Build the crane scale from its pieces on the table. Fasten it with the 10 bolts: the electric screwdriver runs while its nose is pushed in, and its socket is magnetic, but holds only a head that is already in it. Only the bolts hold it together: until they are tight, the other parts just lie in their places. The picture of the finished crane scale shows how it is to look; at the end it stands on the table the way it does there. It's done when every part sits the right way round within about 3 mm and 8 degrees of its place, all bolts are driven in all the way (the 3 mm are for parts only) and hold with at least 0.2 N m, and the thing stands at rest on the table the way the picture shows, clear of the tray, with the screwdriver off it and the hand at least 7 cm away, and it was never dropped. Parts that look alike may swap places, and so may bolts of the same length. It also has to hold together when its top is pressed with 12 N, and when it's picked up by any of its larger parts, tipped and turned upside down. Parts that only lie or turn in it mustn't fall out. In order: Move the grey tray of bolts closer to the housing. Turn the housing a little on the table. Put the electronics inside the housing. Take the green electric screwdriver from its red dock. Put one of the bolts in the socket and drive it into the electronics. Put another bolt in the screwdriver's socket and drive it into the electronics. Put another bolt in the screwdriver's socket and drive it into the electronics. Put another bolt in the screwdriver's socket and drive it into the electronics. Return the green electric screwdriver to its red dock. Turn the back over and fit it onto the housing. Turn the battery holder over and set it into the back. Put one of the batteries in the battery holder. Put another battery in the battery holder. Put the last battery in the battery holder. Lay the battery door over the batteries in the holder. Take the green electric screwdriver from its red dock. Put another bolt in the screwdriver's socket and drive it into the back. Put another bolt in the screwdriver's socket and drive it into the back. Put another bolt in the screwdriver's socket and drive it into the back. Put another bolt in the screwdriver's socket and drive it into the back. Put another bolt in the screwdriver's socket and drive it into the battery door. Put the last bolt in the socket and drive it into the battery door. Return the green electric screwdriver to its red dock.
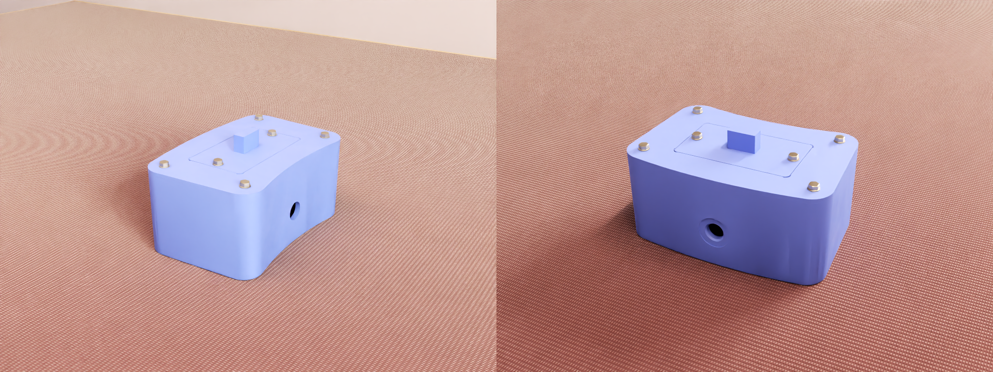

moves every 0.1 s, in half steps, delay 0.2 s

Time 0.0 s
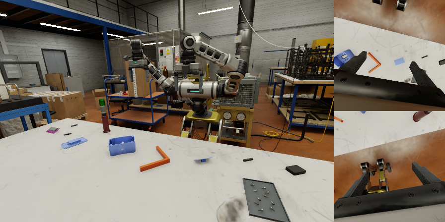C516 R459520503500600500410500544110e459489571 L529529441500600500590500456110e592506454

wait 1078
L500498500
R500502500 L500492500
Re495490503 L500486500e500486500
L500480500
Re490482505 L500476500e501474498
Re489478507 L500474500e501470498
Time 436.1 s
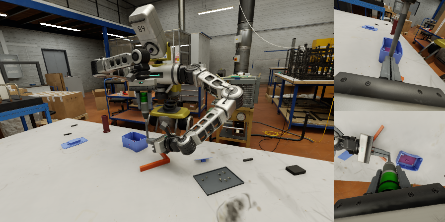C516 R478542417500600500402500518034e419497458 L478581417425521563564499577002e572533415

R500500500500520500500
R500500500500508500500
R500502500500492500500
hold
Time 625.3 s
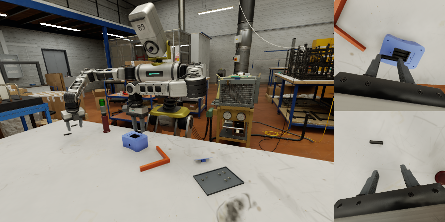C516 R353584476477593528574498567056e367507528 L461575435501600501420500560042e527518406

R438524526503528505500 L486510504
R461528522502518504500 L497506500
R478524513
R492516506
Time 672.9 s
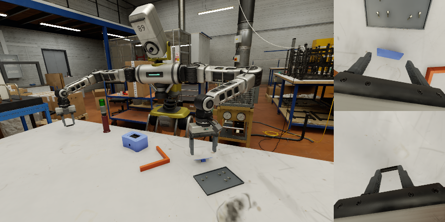C516 R336587495502600501585498553041e371511553 L539588397500600501401500485088e599514431

R557498417501522498500
R562498421501522498500e488496443
R563496423503522500500 Le502500501
R568496424503522500500e492496441
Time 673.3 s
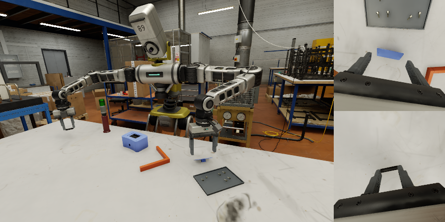C516 R348586477503600503592496539041e368511541 L539588397500600501401500485088e599513431

R570498431503522500500 Le503506503
R573492433500522500500e498494443
R575496440502524501500 Le503506503
R577490440502524501500e502492439
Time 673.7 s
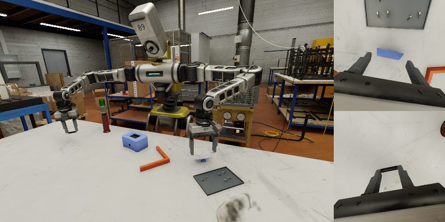C516 R363585462504600504597496524041e367512529 L539588398500600501401500485088e599513431

R580492442502522501500 Le503508503
R584488445502522501500e506490437
R586496455502524501500
R589490457500524503500
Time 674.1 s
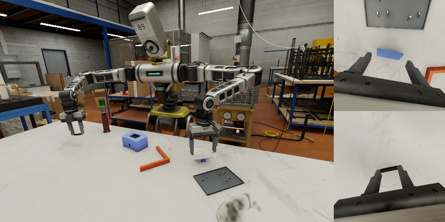C516 R380584449503600505600497507041e368511516 L539588398500600501401500485088e599514432

R594494464502524501500
R595496468502524501500
R597494469500526503500
R599492474499526502500
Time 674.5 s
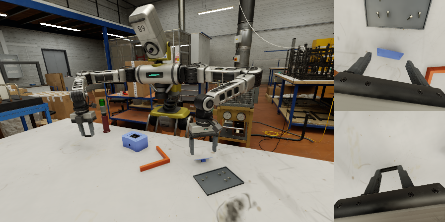C516 R399582441502600505599498489041e371511503 L539588397500600501401500485088e599514432

R599490479499524502500e528492440
R600490485499524502500
R600488491497526503500
R599486498499526502500
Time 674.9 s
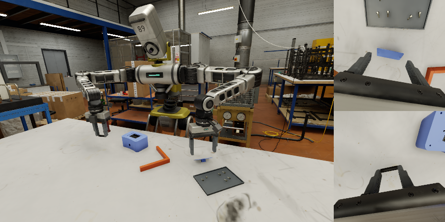C516 R421580436501600504596500471041e377510490 L539588397500600501401500485088e599515432

R597486501497526500500
R595486505497526500500
R596488511497526500500
R591490514497524500500
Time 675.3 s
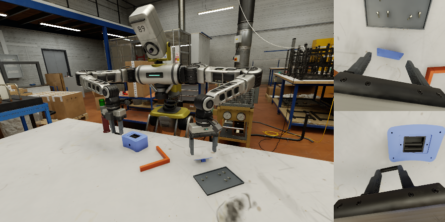C516 R442577436500600502588501453041e385510479 L539588397500600501401500485088e599515432

R576498515497522500500
R554506514497516500500
R528510508498508499500
R510510503
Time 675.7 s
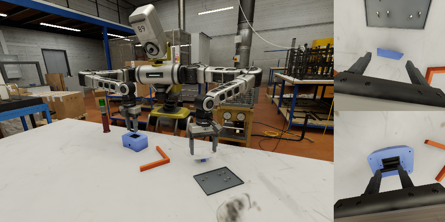C516 R458577439500600500580500440041e394510471 L539588397500600501401500485088e599515432

R502506501500502500500
hold
hold
hold
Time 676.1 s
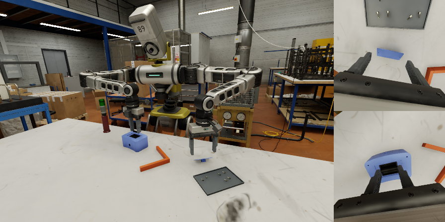C516 R459578440500600499579500439041e395511470 L539588397500600501401500485088e599515432

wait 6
R500500500502500501500
R500504500505500504500
R499508502508500509500
R500510503509500511500
R500510503508500512500
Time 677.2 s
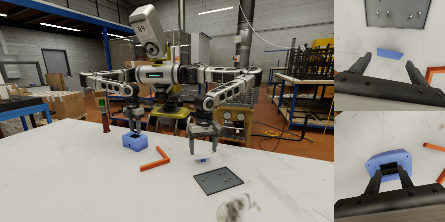C516 R459579440497600503579504439041e397511468 L539588397500600501401500485088e599515432

R497512503507500511500
R499512502505500507500
R499510502503500503500
R502508501
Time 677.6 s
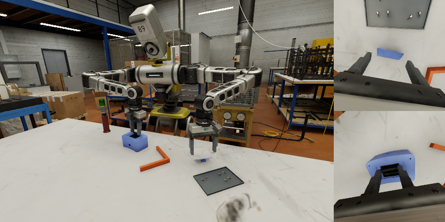C516 R459581440490599508578513439041e400511466 L539588397500600501401500485088e599515432

R503506500498500496500
R503504497495500493500
R500504497490500487500
R499504502486500483500
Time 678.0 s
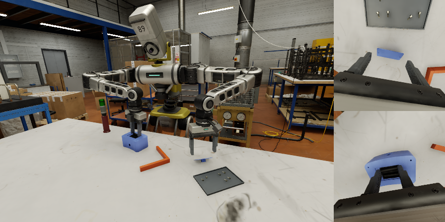C516 R459583440492599507579511439041e400512466 L539588397500600501401500485088e599515432

R499506502490500487500
R500508500
hold
hold
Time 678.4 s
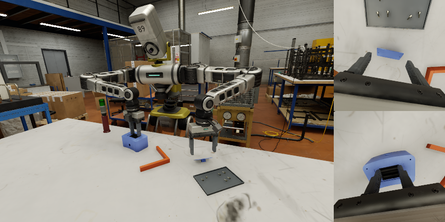C516 R459583440500600500579500439042e395514470 L539588398500600501401500485088e599515432

hold
hold
hold
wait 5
R498502499
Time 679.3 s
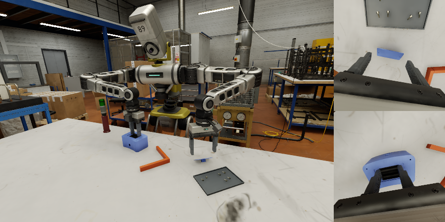C516 R459583440500600501579500439041e395514470 L539588397500600501401500485088e599515432

R497492500
R499482502
R500474500
R501474498499500502500
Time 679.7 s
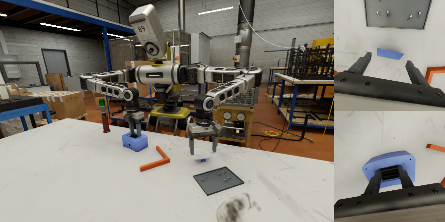C516 R459583440501600500579500439041e394513470 L539588397500600501401500485088e599515432

R501480498
R500488500
R500494500
hold
